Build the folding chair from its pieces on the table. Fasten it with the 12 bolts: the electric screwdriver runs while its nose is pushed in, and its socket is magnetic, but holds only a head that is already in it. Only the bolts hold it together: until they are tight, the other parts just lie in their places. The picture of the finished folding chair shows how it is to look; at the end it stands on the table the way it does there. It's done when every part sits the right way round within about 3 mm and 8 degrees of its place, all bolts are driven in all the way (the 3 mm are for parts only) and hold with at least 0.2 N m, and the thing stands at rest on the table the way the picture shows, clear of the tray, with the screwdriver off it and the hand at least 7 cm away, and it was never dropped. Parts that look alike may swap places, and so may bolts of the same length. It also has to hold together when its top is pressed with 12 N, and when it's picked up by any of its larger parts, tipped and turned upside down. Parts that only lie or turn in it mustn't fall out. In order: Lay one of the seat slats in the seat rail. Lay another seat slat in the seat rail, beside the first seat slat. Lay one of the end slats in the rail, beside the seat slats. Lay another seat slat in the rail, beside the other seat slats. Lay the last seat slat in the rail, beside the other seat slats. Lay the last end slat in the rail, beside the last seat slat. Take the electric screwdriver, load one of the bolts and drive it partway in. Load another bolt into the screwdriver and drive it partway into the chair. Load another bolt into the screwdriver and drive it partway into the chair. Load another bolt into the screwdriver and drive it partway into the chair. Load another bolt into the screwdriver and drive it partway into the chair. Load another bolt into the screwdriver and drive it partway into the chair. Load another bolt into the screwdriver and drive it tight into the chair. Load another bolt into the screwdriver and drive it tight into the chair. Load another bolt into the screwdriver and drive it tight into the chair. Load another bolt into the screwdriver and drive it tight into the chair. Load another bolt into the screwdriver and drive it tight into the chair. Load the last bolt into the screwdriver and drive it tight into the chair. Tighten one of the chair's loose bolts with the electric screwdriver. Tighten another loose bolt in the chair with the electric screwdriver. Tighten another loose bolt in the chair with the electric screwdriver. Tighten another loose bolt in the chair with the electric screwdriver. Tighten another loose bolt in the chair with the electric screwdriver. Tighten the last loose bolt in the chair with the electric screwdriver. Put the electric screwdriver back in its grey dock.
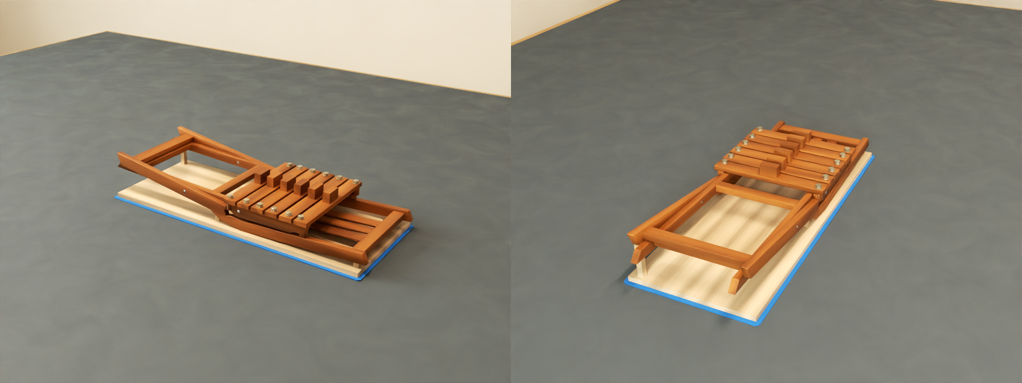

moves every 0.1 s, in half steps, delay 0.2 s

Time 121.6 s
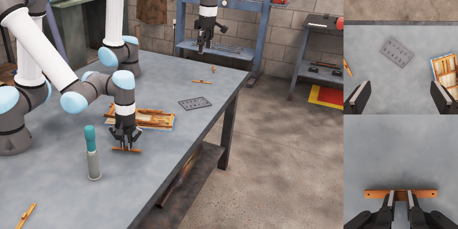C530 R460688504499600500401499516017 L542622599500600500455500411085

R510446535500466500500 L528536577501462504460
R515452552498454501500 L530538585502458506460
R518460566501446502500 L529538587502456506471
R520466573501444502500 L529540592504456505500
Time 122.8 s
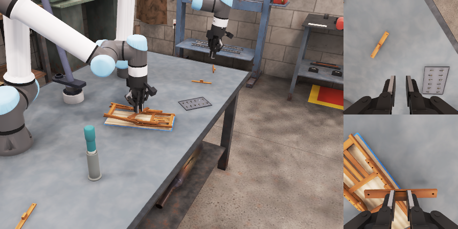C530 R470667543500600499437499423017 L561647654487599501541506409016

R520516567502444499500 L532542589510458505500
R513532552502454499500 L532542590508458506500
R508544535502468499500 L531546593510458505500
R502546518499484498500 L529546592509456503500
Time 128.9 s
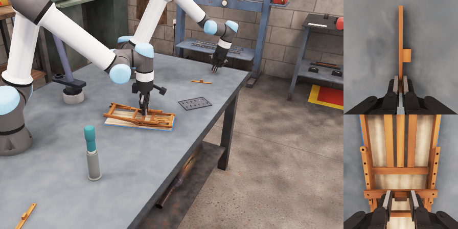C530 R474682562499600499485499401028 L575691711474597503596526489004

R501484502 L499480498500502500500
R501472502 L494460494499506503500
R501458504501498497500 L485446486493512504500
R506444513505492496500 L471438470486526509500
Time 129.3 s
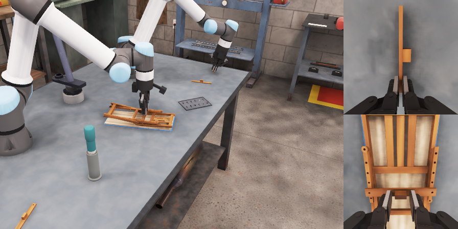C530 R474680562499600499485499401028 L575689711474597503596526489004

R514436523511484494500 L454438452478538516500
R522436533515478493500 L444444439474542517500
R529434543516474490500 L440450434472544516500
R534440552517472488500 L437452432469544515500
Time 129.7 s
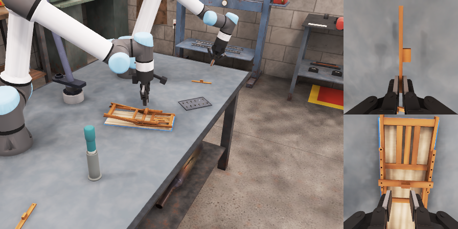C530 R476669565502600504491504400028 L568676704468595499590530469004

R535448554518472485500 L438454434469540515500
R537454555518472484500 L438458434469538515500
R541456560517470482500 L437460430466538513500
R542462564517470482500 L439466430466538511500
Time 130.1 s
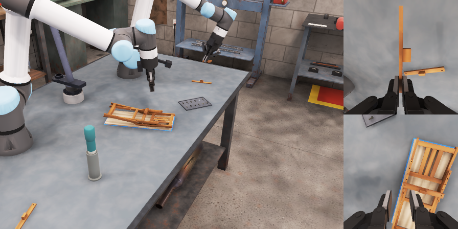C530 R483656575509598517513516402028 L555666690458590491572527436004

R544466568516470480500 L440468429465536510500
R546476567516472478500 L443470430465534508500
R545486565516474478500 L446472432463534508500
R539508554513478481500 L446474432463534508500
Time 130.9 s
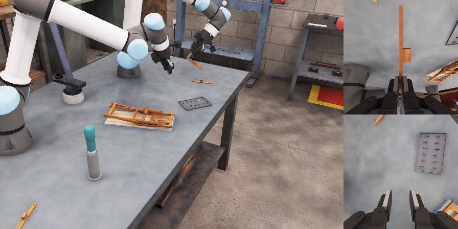C530 R501648602522588542554525420028 L530652660439576477525490404004

R504514507 L447488431456528502500
R503506503 L450492432456528502500
L449496430454528501500
L451500430449526500500
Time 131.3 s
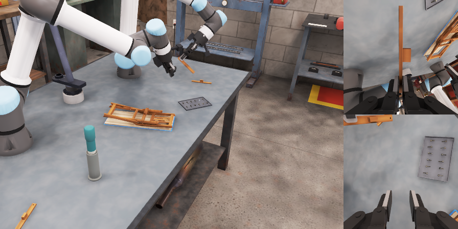C530 R503652605523587544556525421028 L518649645432566469504461408004

L456506430449524498500
L458516438449522498500
L463526445451520498500
L473532456461514498500
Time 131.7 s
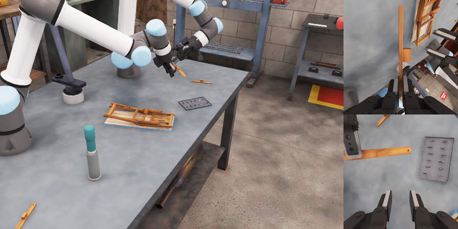C530 R503653605523587544556525421028 L507648630425555463486432429004

L481536468474510498500
L490530482485504499500
L496520493
L499510498499500498500
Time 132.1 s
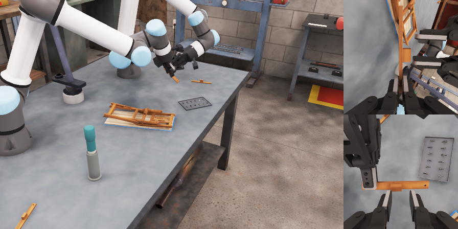C530 R503653605523587544556525421028 L501655620421544458478415453004

hold
hold
L500500500
hold
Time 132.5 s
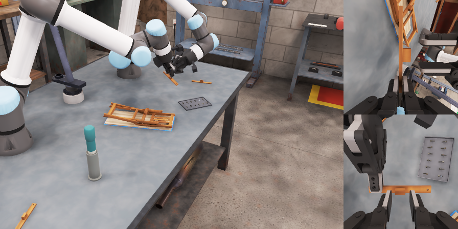C530 R503653605523587544556525421028 L500658619421543457477414456004

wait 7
R500502500
R501506504
R502512506
R503514508
R503516509
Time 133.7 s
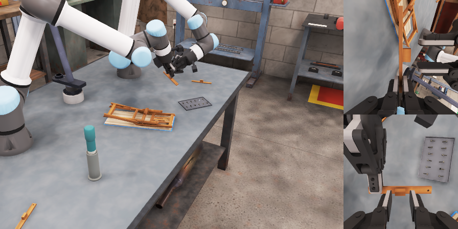C530 R503654606523587544556525421028 L500658619421543457477414455004

R503514509
R502510506
R501504504
R501504502
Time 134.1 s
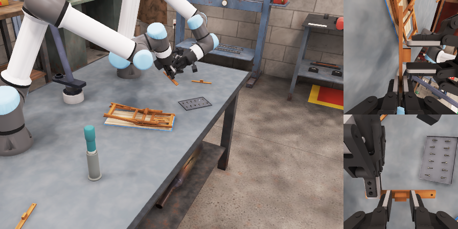C530 R504657607523587544556525421028 L500658619421543457477414455004

hold
hold
R500500500502500499472
hold
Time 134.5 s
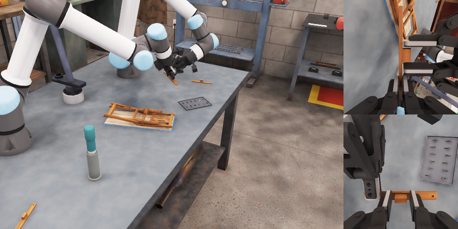C530 R504657608523587544556525421028 L500658619421543457477414455004

hold
hold
hold
hold
hold
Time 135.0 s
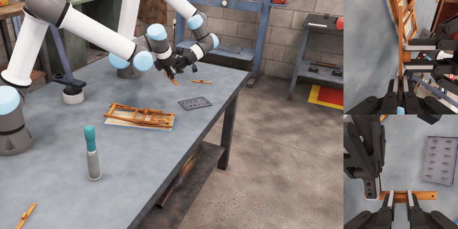C530 R504657608523586545556526421017 L500658619421543457477414455004

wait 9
L500500500500500500514
L500500500500500500510
hold
hold
hold
L507498502
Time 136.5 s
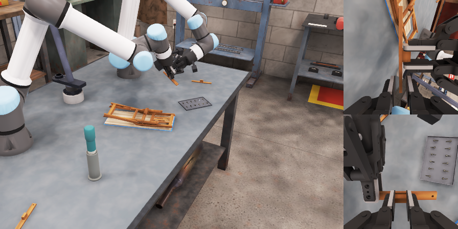C530 R504657608523586545556526421017 L500658619421544457477414455016

L515494506
L528486516
R500498500 L541480527499502496512
R499492496 L558480540496506482500
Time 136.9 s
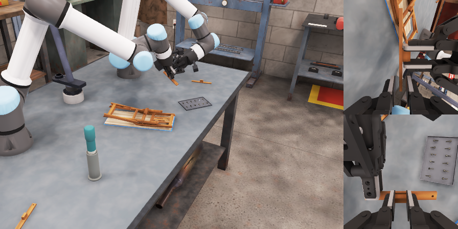C530 R504658608523586545556526421017 L502657619421544457477414455016

R497486491498500501500 L568488551494512468500
R488476477497504505500 L572500563494518456500
R479470463495510510500 L569514568494524449500
R470476442491520516500 L566520571495528447500
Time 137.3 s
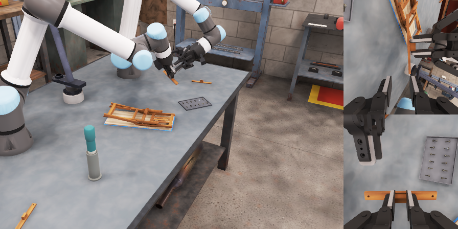C530 R503656607523586545556526421017 L514653628425552459464416459028

R464492424485528524500 L565524573497530446500
R459506417481532525500 L562526572501530447500
R454518414479534526500 L560530571504532448500
R452530413479536524500 L560534571506536449500
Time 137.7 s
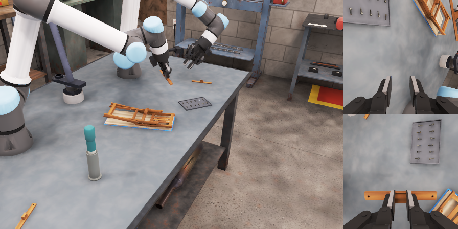C530 R497651595519591536541526413017 L528657643443576469428435474028

R456540418478536522500 L557538570509538451500
R460548418477538518500 L552544567511538452500
R461556422477536518500 L546548561514538453500
R468564435478532516500 L539554552515536457500
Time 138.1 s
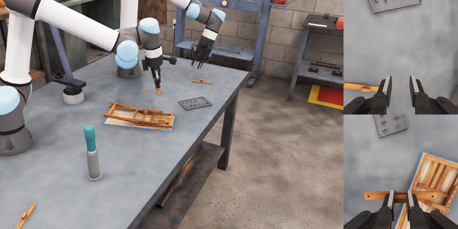C530 R487657577510598519513517402017 L541664659468593483406466494028

R478570453480526511500 L530558539515532463500
R488566470487518506500 L519560525511522475500
R496556487494508502500 L508554512508512485500
R499538498 L501540504
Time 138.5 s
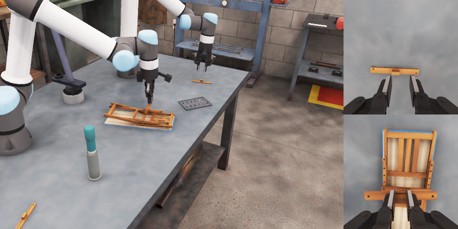C530 R480670563502600502488502401017 L550676670493600496402494518028

R498526501 L498528501
R498512501 L497514499
L499504498
hold
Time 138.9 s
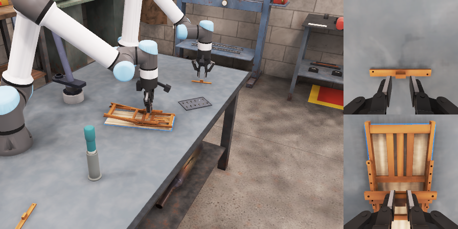C530 R480679561501600499485500401017 L551685672499600500403500524028

hold
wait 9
L500502500
R500504500 L500506500
R501508502 L500512500498500501500
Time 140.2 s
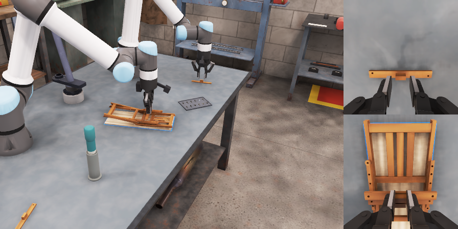C530 R479680561501600499485500401017 L551685672500600500403500523028

R501510502 L500516500
R500508500 L499518498
R498506501 L499514498
R498506501 L500512500
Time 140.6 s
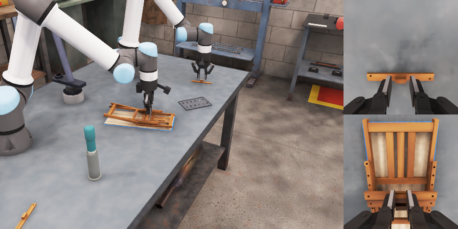C530 R480681561501600499485500401017 L551688672499600499403500523028

hold
L500504500
hold
hold
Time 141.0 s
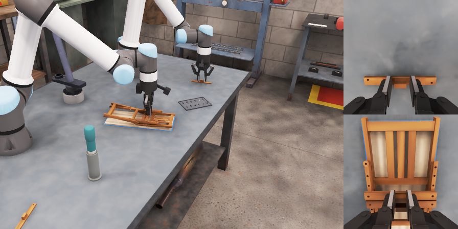C530 R479682561501600500485500401017 L551690672500600499403500523028

L500500500500500500472
hold
hold
hold
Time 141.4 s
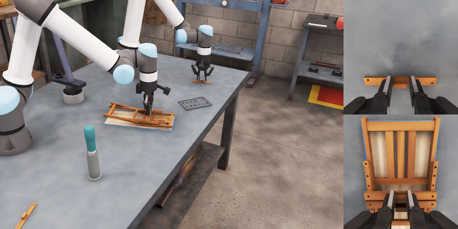C530 R479682561501600500485500401017 L551690672500600499403500523018

hold
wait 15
R501502502500500500515
R500502500500500500511
R500500500
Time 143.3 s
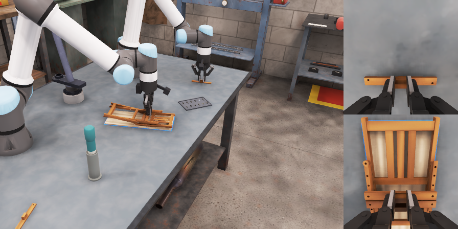C530 R479682561501600500485500401017 L551690672500600499403500523017

hold
R500496500 L500498500
R500488500 L500492500
R501476496 L499484498
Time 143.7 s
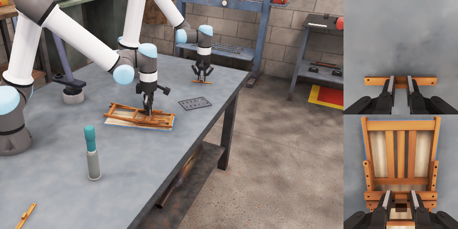C530 R479682561501600500485500401028 L551690672500600499403500523017

R504458486500502500500 L497470497500502500500
R506448468500504500500 L493460492500506500500
R509446440500508500500 L481454475500514500500
R509456419501510502500 L469458458500522500500
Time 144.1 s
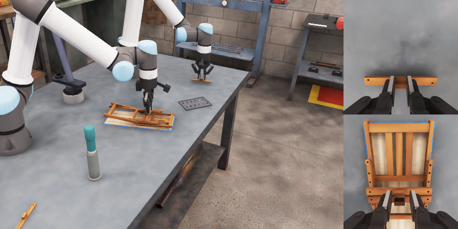C530 R479677560501600500484500401028 L551687671500600499403500524017

R508460404501512502500 L458462442500526500500
R506466399498512501500 L453470434501528502500
R502474398498512501500 L450476432501528502500
R498476393500512500500 L447480429500530500500
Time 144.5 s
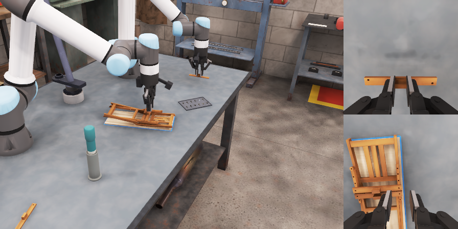C530 R481666544501600500477500403028 L544677663500600499408501538017

R496480394501510502500 L449486430498528501500
R496482394499510503500 L450490432498526501500
R494488392498510501500 L448490433498524501500
R490490387498510501500 L443488430500524500500
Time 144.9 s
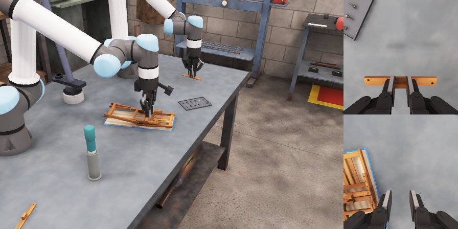C530 R481661521501600501469501405028 L533673647500600500418500557017

R485494393498510501500 L443488430500524500500
R483496394498510501500 L445488430498526501500
R482498396498510501500 L449490429499524503500
R480498397498510501500 L451492428499524503500
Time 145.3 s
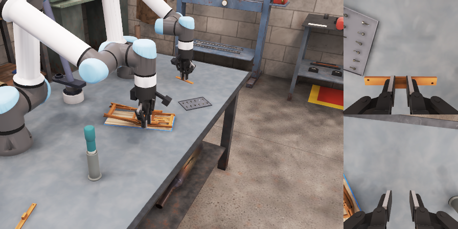C530 R479659497501600500462501408028 L521670632501600500430500572017

R476500396498510501500 L449494429498524501500
R472502398500512500500 L449494429498524501500
R469506394500512500500 L449494429498524501500
R469508394498510501500 L447496431498524501500
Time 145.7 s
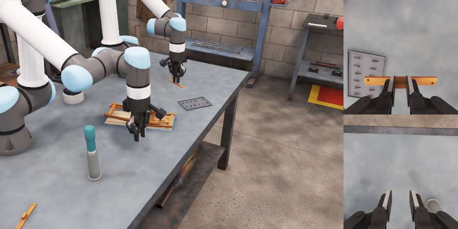C530 R474658474501600500455500411028 L510669617500600500445500583017

R465510396498510501500 L447498429500524500500
R464510400498510501500 L447498429500524500500
R462512405498510501500 L449496430499526503500
R459516404499510503500 L449496429499526503500
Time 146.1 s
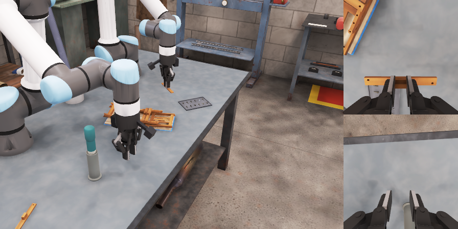C530 R467660451501600501447501415028 L498668601501600501461500592017

R456522405499510503500 L449500430498526501500
R451526405500510500500 L449504430498526501500
R447528406500512500500 L447504429498528501500
R447528410498512501500 L447508431498528501500
